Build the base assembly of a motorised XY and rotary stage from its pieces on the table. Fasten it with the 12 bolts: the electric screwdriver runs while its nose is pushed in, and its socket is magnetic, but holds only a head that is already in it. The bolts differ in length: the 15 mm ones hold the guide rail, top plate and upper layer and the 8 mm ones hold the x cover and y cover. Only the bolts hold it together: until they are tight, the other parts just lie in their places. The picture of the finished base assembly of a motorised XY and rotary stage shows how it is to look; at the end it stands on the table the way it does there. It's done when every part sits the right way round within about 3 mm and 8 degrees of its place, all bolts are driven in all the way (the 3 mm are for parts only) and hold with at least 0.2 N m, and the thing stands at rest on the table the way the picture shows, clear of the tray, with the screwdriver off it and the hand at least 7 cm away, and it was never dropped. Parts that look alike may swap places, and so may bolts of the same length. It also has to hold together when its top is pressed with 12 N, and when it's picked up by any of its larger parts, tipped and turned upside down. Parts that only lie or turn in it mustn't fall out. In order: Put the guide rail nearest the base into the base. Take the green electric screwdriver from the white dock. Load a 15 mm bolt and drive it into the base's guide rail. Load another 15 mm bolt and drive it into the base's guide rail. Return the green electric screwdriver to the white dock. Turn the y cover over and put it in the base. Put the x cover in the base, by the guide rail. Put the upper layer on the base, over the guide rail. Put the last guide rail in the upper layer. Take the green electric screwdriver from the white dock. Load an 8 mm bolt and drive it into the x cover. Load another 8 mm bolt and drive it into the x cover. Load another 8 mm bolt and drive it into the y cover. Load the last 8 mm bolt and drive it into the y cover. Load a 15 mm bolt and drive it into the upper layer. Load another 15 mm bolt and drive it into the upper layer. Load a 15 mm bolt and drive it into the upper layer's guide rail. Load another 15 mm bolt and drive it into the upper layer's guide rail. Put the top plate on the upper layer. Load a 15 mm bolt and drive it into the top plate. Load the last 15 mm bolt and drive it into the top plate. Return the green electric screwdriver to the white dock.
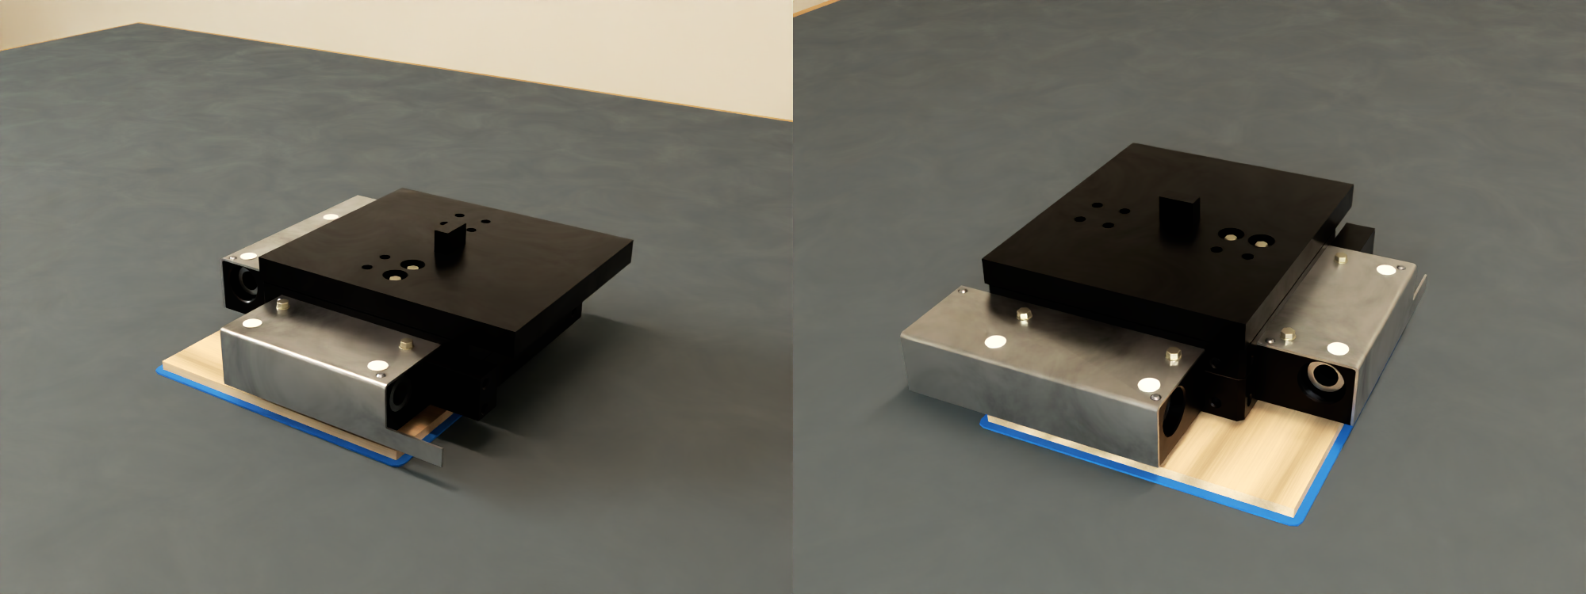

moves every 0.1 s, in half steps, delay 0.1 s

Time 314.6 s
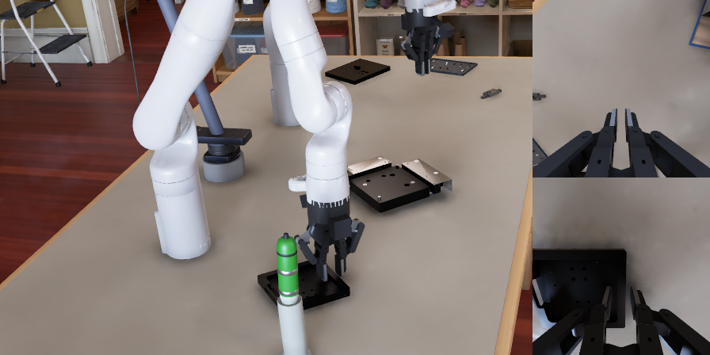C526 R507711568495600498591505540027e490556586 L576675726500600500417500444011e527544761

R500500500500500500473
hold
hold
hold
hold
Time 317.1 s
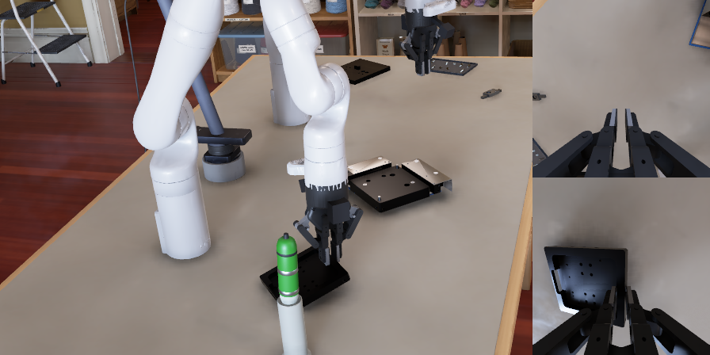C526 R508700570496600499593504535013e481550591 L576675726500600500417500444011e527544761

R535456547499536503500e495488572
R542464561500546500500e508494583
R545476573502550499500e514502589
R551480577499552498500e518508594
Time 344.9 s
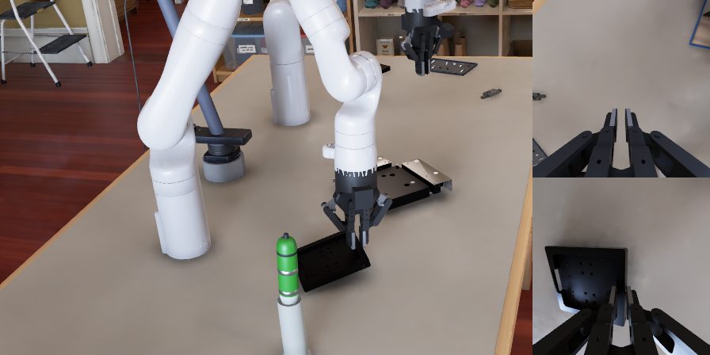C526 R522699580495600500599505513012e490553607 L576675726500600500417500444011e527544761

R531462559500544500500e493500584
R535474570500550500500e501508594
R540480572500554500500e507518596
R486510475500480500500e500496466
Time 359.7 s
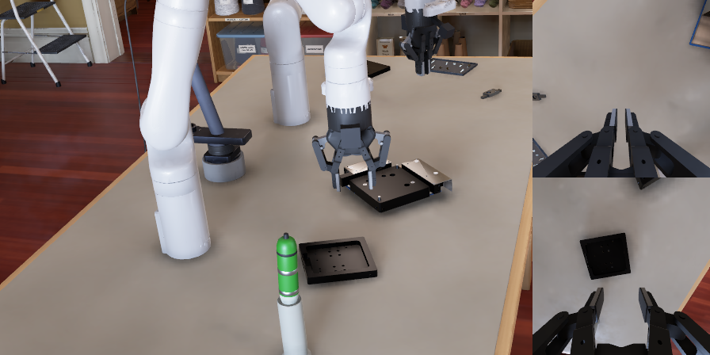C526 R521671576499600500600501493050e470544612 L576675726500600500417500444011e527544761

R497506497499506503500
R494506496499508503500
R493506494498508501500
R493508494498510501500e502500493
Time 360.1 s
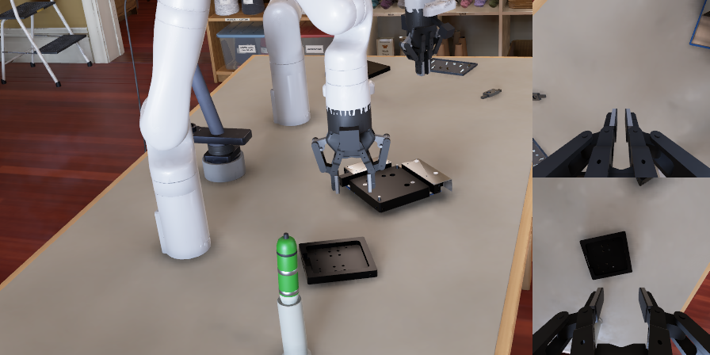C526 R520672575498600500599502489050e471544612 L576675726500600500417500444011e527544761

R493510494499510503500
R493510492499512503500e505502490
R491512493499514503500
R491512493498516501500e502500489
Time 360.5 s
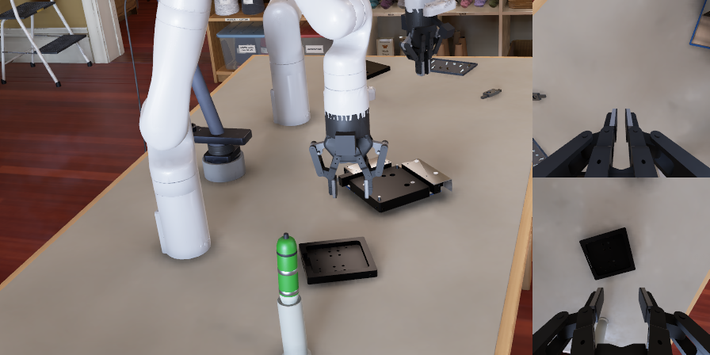C526 R519674574497600499598503482050e472545611 L576675726500600500417500444011e527544761

R491514493497516503500
R490512491497516503500e503502486
R490514491497516503500
R488514490498518501500e500500483
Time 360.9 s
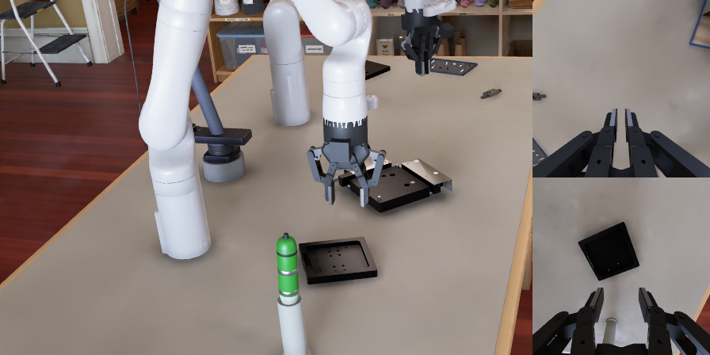C526 R517677572494600498595505469050e473545608 L576675726500600500417500444011e527544761

R488516490498520501500e502502482
R488514490496520501500e501502480
R488516492497520503500
R486516490497522503500e504502483
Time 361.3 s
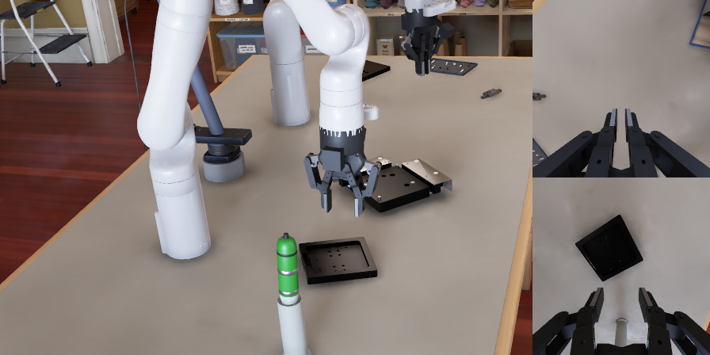C526 R515680570493600497591505458050e473545605 L576675726500600500417500444011e527544761

R486516490498522501500
R488516492498522501500e500502478
R489516493498522501500e502502478
R489516493496522501500e500502478
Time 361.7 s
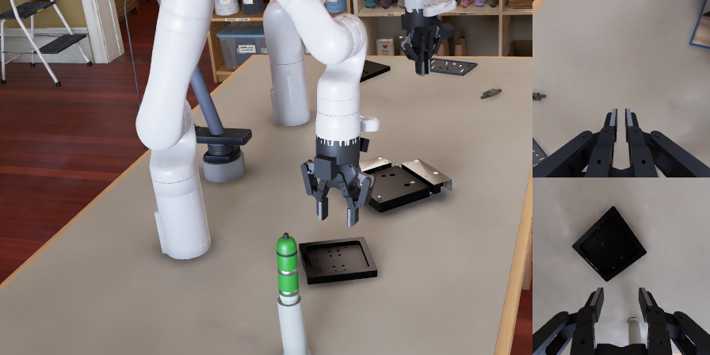C526 R512684568491599496581506442050e475546600 L576675726500600500417500444011e527544761

R488516492496522500500
R489516493497522499500e500502478
R489516493498522501500e499502475
R492514495497522499500e499502475
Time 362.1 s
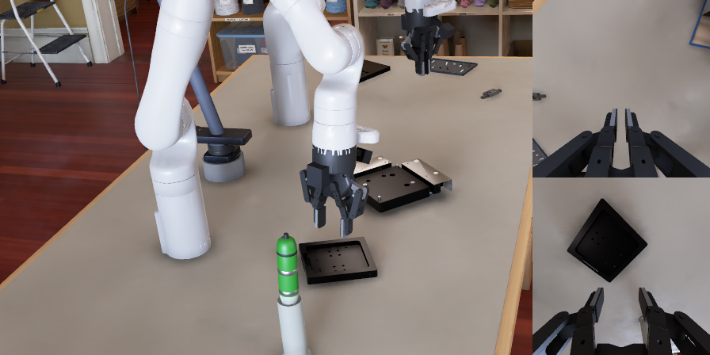C526 R510687567490599496572504431050e475547597 L576675726500600500417500444011e527544761

R490516495497522499500e498502479
R490514495499522498500e498502479
R490514497499522498500e498504477
R493512498499522498500e496502478
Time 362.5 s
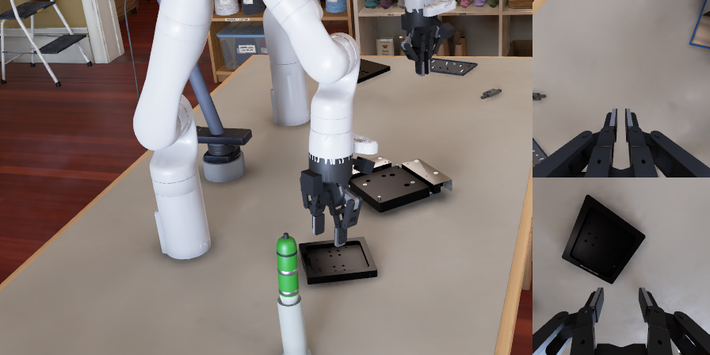C526 R508690565490599496559503419050e475548592 L576675726500600500417500444011e527544761

R493512498499522498500e497504480
R495512498499520498500e497504480
R493512498499520498500e496504478
R494512500499520498500e495502481
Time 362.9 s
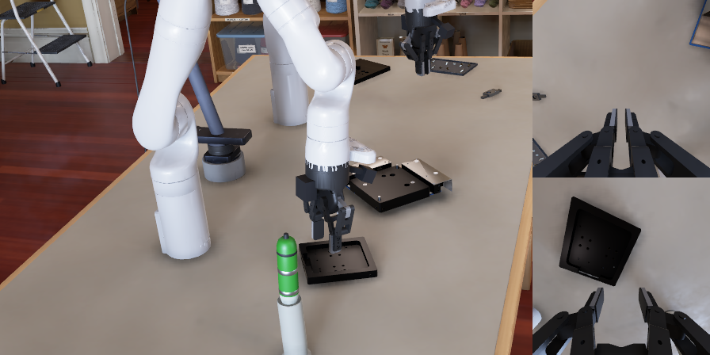C526 R506693565490599497546502411050e474548587 L576675726500600500417500444011e527544761

R496510500499518498500e495502481
R498508501499518498500e495502482
R498508501499516498500
R496508501499516498500e494502483
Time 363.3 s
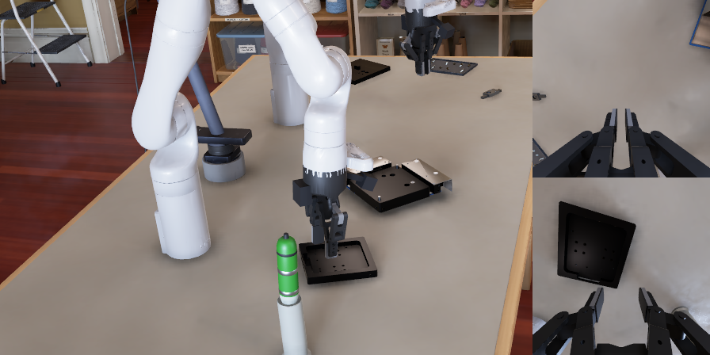C526 R505695565491600498533501406050e474549584 L576675726500600500417500444011e527544761

R496508501501516497500
R498506501501514497500e491502482
R499506503501512497500
R498504501499512498500e493502488
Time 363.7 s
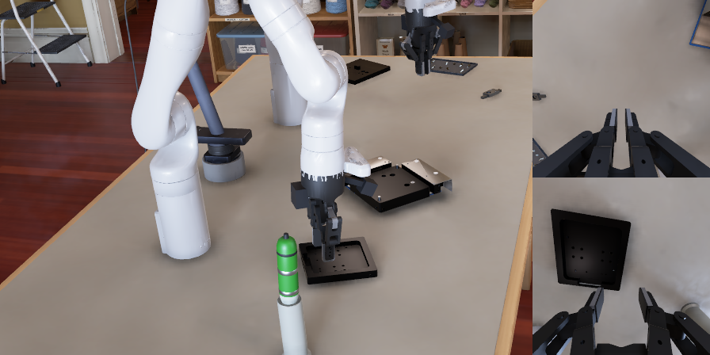C526 R505696565492600499523501403050e472549581 L576675726500600500417500444011e527544761

R501504502499512498500
R500504500501510497500
R499504503501508497500e493502488
R498504501499506498500
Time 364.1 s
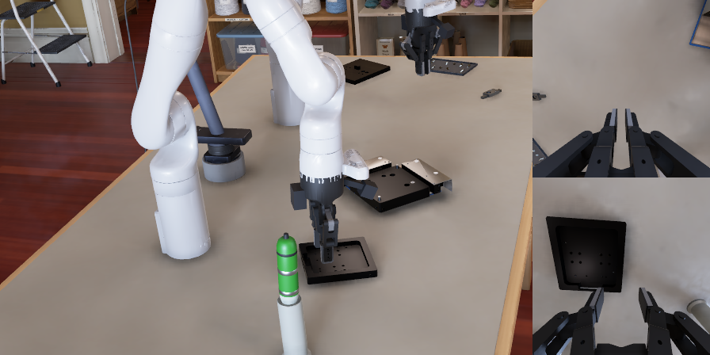C526 R505697566494600499516500401050e472549579 L576675726500600500417500444011e527544761

R500502500499506498500
R500502500
R501500502502504499500
Re495502493
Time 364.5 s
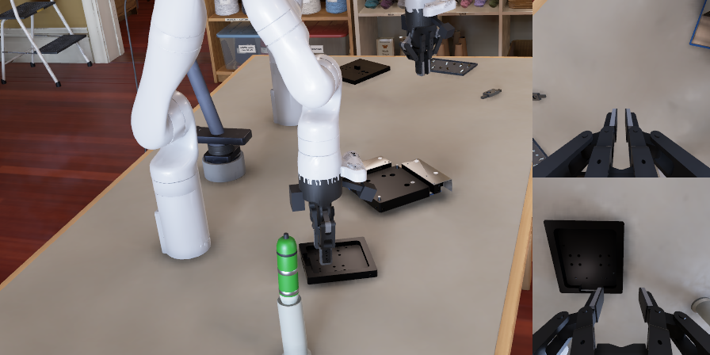C526 R505698566495600500512500401050e471550578 L576675726500600500417500444011e527544761

hold
hold
hold
hold
hold
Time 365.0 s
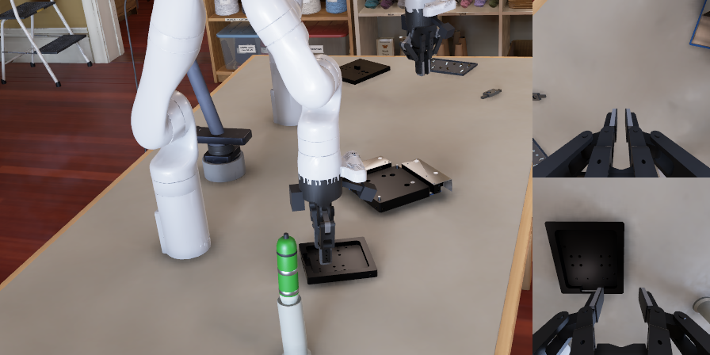C526 R505698566495600500511501401050e471550577 L576675726500600500417500444011e527544761

hold
R500500500500500500474 L499500498
L499498496500498500500
L496494489500494500513
L491484476498484501500
L483480455496472501500
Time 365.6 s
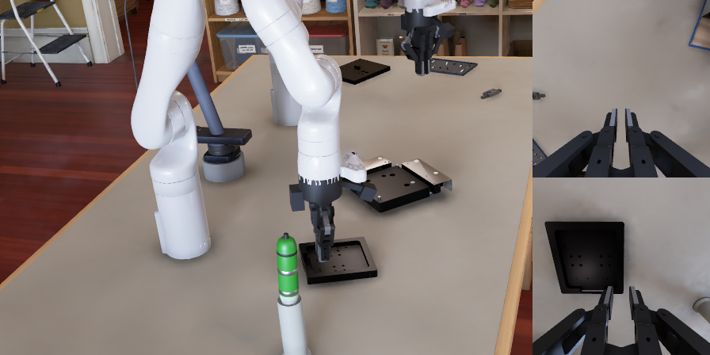C526 R505698566495600500511501401024e471550577 L575675724500600500419500441013e526544760

L476484436496460501500e478496464
L468494422496454501500e477498445
L470502415496452501500e479500439
L472508414496454501500e484504440
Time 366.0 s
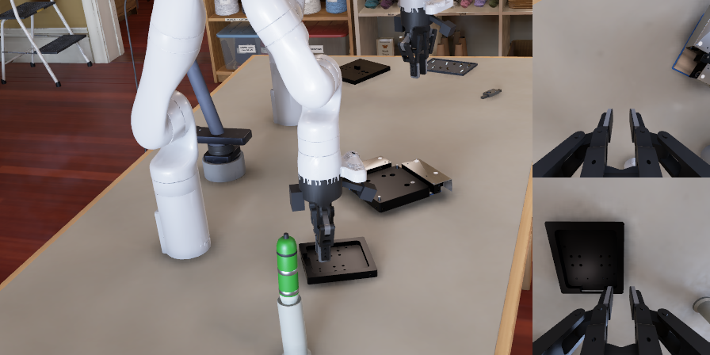C526 R505698566495600500511501401024e471550577 L570672711500600497440497420024e522544751

L468512411494454502500e485508437
L466512410494452502500e480508435
L464514407495450504500e475512428
L463516403495448504500e468516420
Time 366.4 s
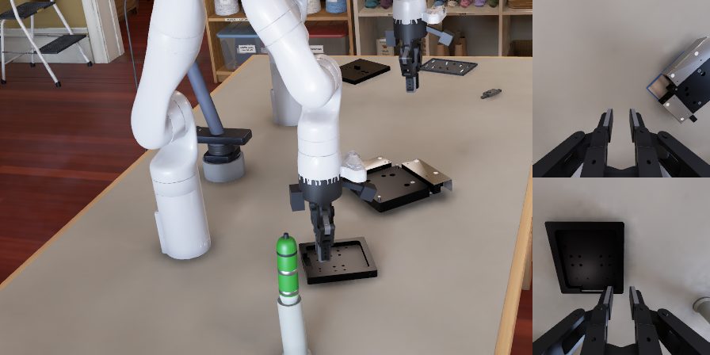C526 R505698566495600500511501401024e471550577 L564674693499600493471493405024e518545737

L461514404495448504500e461518421
L463512414495452504500e458518428
L467512418495454504500
L468514420495456504500
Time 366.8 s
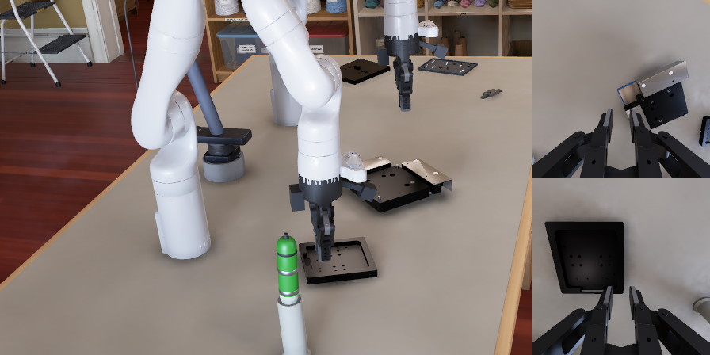C526 R505698566495600500511501401024e471550577 L557677676499600490503490401024e512548725

L468516416496456506500
L469516418496454506500
L469516418494454507500e473528446
L468514416494454507500
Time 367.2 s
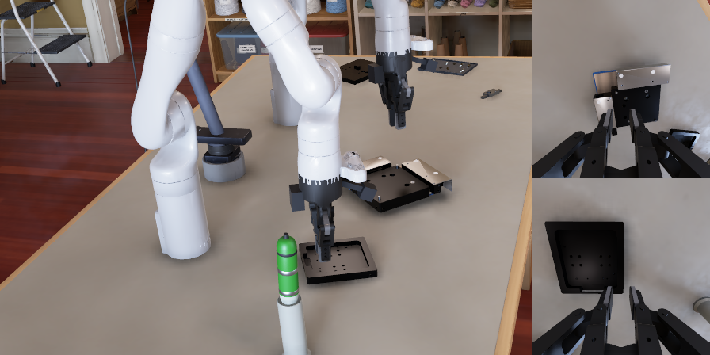C526 R505698566495600500511501401024e471550577 L550680657499599487540488409024e506554711

L470516415495454508500
L467516414495452508500
L470516415497452508500
L467512414495454508500
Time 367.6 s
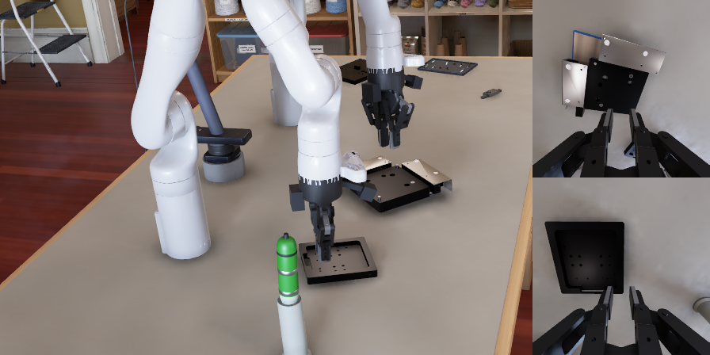C526 R505698566495600500511501401024e471550577 L543684639498599483569489428024e500562699

L469512418495456508500
L469512418495456508500e467542453
L468512416495456510500e452554446
L464514415495452510500e439566440
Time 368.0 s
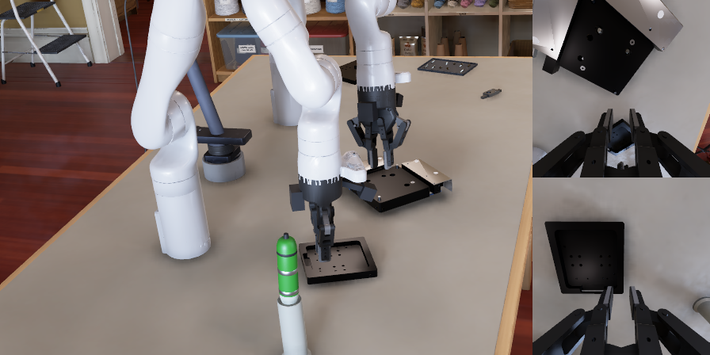C526 R505698566495600500511501401024e471550577 L536686621498598480589492455024e493571689

L462516412496450512500e432578438
L462524412494450513500e436588439
L469534418494452513500e446594443
L476544432495458510500
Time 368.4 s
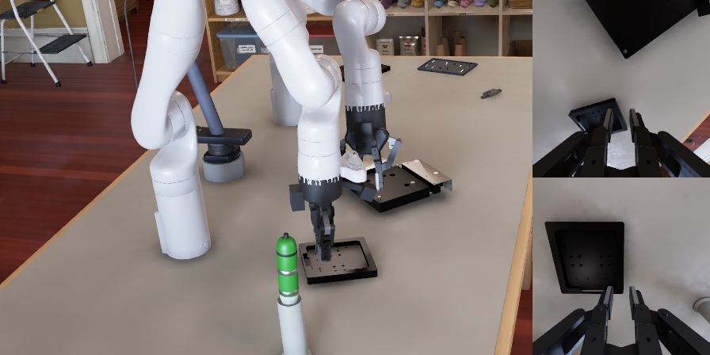C526 R505698566495600500511501401024e471550577 L529690603498597476599500489024e480589676

L482546447495468508500
L494538466496480506500
L497528480497490503500
L503514490
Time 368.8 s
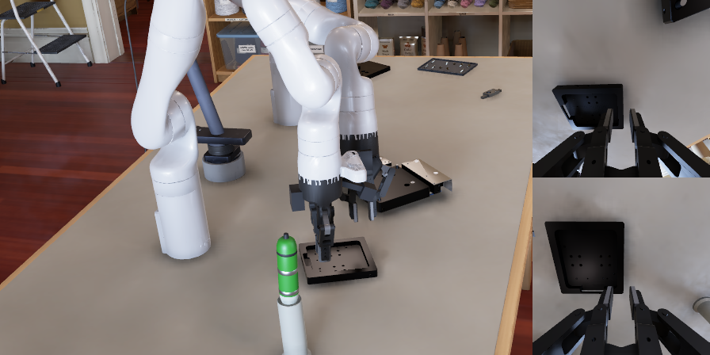C526 R505698566495600500511501401024e471550577 L525698594498597474599505509024e478597672

hold
hold
hold
hold
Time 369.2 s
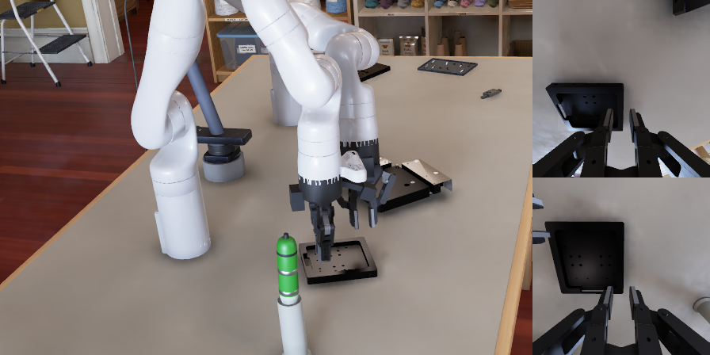C526 R505698566495600500511501401024e471550577 L525700593498596474599505511024e479598671

hold
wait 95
R500506500 L499506498
R500516500 L499514498
R498528501 L497526497e496522491
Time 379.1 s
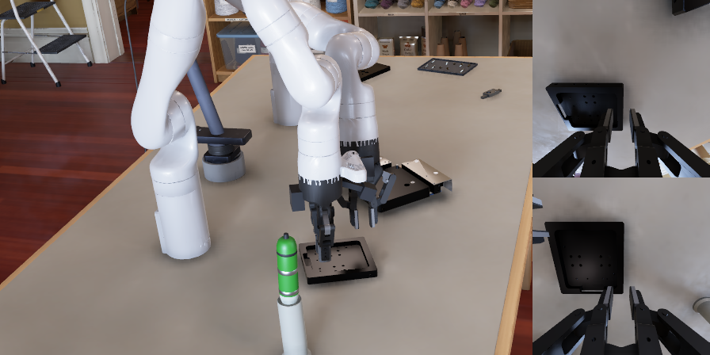C526 R505698566495600500510501401024e471550577 L525700593498596473599505510024e479598671

R496536501 L497534493
R497536503 L497534493
R499530503 L500526494
R500522500 L503518497
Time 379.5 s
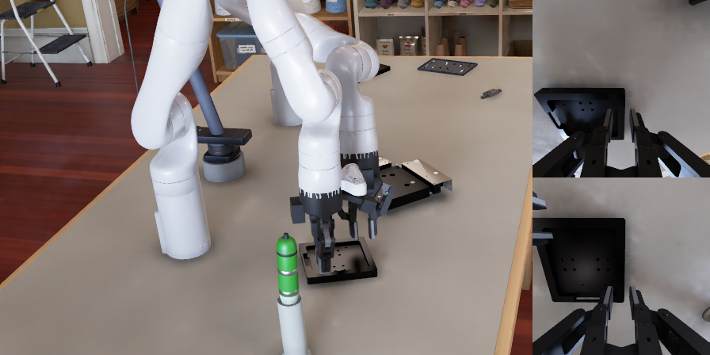C526 R504706566495600501510501401024e478554573 L525707591498596473599505510024e479603669

R498518501 L499518498
R500514500 L499512496
R497510499 L501508497
R499506498 L501504497
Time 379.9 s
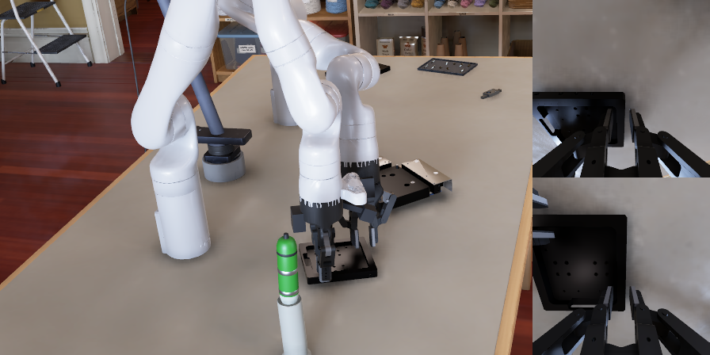C526 R504709566495600500511501401024e480556572 L525710591498596473599505510024e479605668

R500502500
hold
hold
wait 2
R500502500
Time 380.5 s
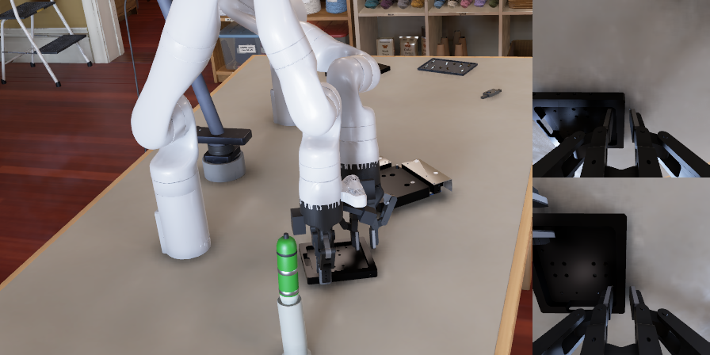C526 R504710566495600500511501401024e481556572 L525710590498596473599505510024e479605668

hold
hold
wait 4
R499500498500500500476 L500500500500500500476
hold
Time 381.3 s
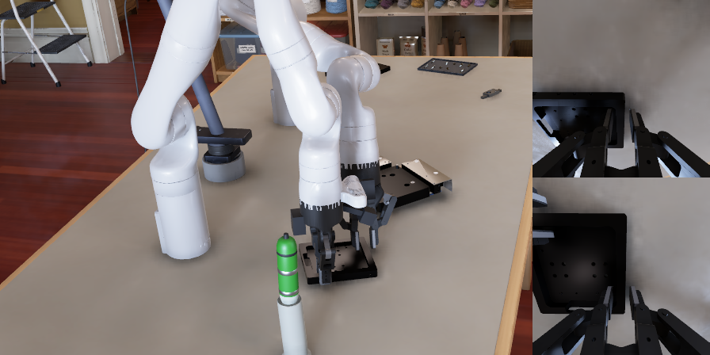C526 R504710566495600500511501401024e481556572 L525710590498596473599505510024e479605668

hold
hold
hold
hold
hold
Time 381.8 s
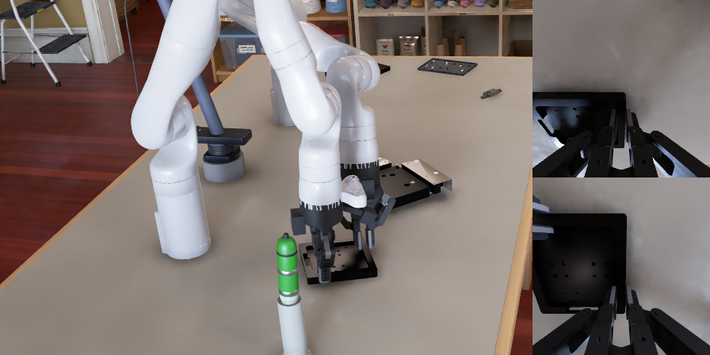C526 R504710566495600500510501401011e481556572 L525710590498596473599505510012e479605668

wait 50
R500502500
R500500500
R500498500 L501496502
R501494502 L501492502
R501486502 L501484502
R501480502 L501478502500502500500
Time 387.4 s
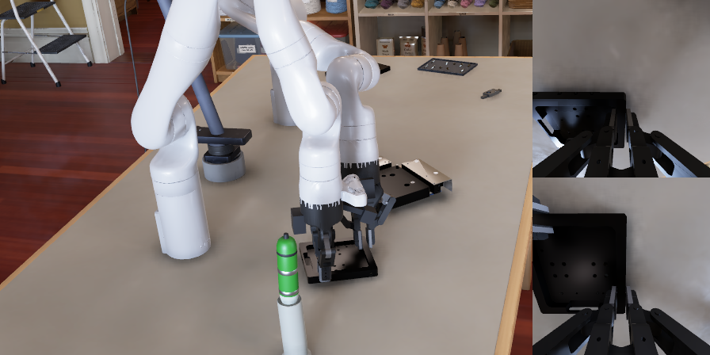C526 R504709566495600500510501401011e480555573 L525709591498596473599505511012e479604668

R500476504500502500500 L503474503500504500500
R502476512500506500500 L507474506500508500500
R505476524499512498500 L514474514499514498500
R507478536499518498500 L520474520499518498500
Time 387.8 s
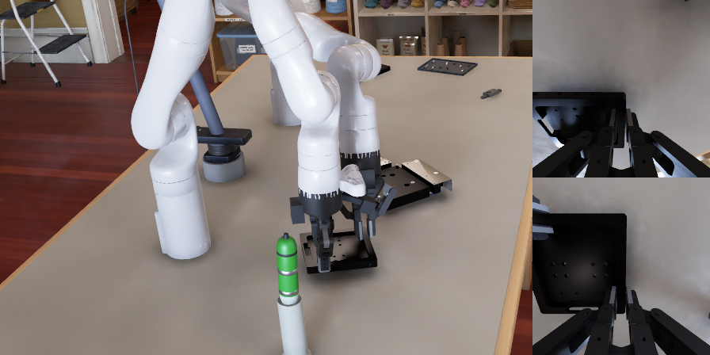C526 R505704569496600500505501400011e476552577 L526704592497596473600504505012e480601669

R510476548499522498500 L523474528499524498500
R512476553502524499500 L527476531499526498500
R514480559502526499500 L528478534499528498500
R515482561502528499500 L529480532501530497500e529480508
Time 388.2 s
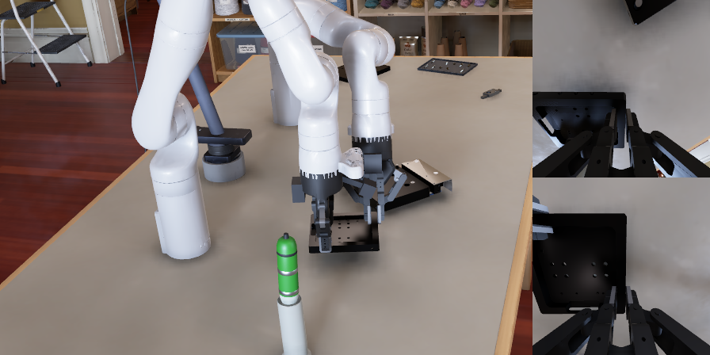C526 R507700578497600500489500401011e475549584 L532700597494596474599503490012e484596671

R516488565501528497500 L530484534499530498500
R518492564501528497500 L530490534499530498500
R517496566502530499500 L528494534499530498500
R519496566502530499500 L528496534497530499500
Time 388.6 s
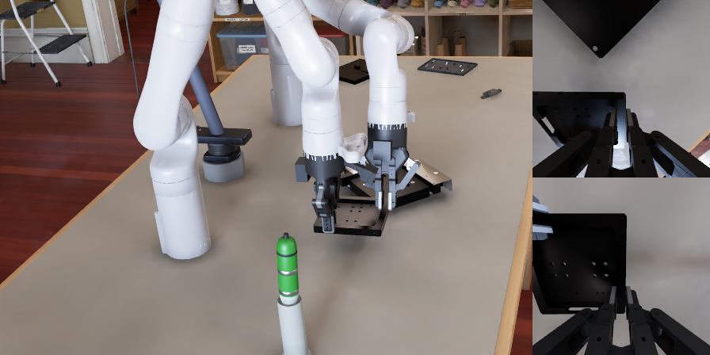C526 R510698593499600500465500406011e476547596 L539697606489597476594502465012e493591674

R519498566501530497500 L528496534497530499500
R520500565501530497500 L529498536497530499500
R523498566502530499500 L527498537499530498500
R525498565500530500500 L527498537499530498500e530494506
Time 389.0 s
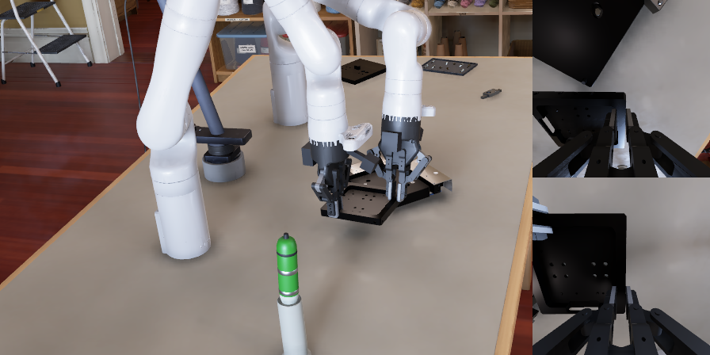C526 R514698607500600500445500416011e478547606 L545697613485597478584500445012e501588676

R524500568500530500500 L525500538498530501500
R524502568502530499500 L524500536498530501500
R526500569502530499500 L523500538500530500500
R524500570502532499500 L521498537500532500500
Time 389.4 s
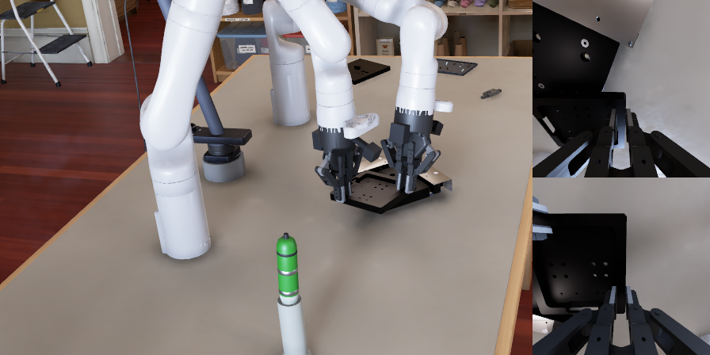C526 R518698619500600499430500429011e480548614 L550696619482597481571500430012e506587677

R526498569502530499500 L521498537498532501500
R527500567503530501500 L521500537498530501500
R525502565503528501500 L518500536500528500500
R523502560502526499500 L515500535500526500500
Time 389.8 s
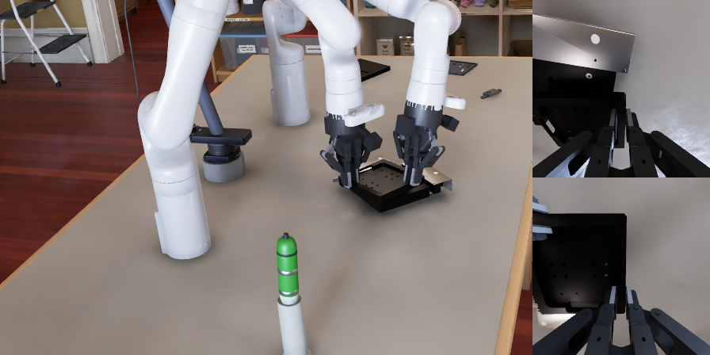C526 R524698636500600499414499449011e483551627 L554696628478597487551500414012e514586679

R518504547502520499500 L513502527500520500500
R513506534502514499500 L510506520499514503500
R507508519 L504508511499508503500
R503508507502502499500 L505506507500504500500
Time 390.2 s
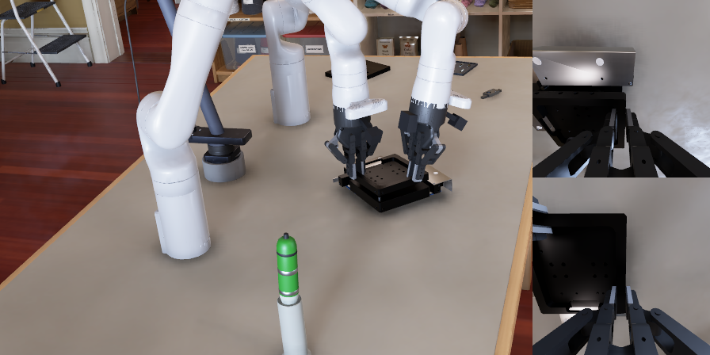C526 R527699644500600499409500459011e485553633 L556698632476596489541500409012e517585680

R503504501 L503502501
R500500500
hold
hold
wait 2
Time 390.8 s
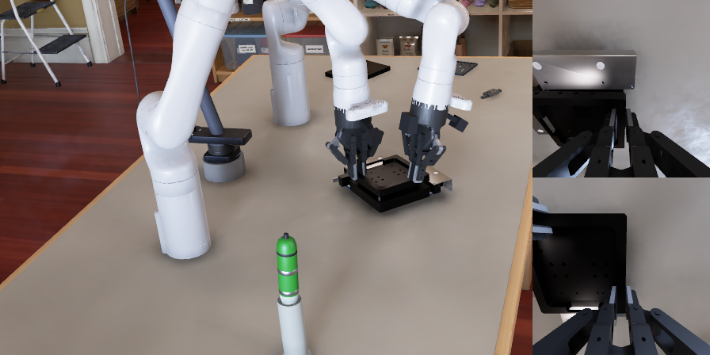C526 R527699644501600500409500459011e485554633 L556698632476597489541500409012e517586680

hold
L500500500500502500500
hold
hold
hold
hold
hold
hold
hold
hold
hold
hold
hold
hold
hold
hold
hold
hold
R500500500500500500500
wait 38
R500500500 L500502500
R500502500503500501500 L500504500503502501500
L501506502
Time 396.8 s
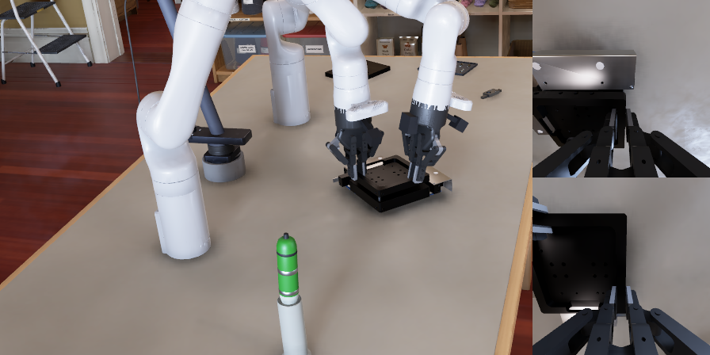C526 R527700644500600500409500459011e486554632 L556698632476597489541500409012e517586679

R500502500 L501504502
R498502501502500499500 L501504502502502499500
hold
R500500500 L501502502
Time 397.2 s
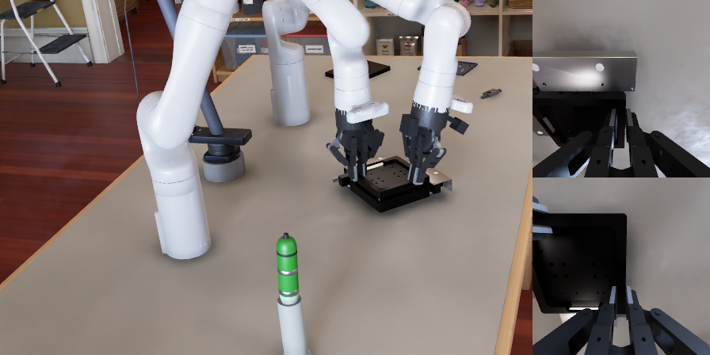C526 R527700644500600501409500459011e486554632 L556699632476597490541501409012e517587679

L501500504
R501500502
L501500504
hold
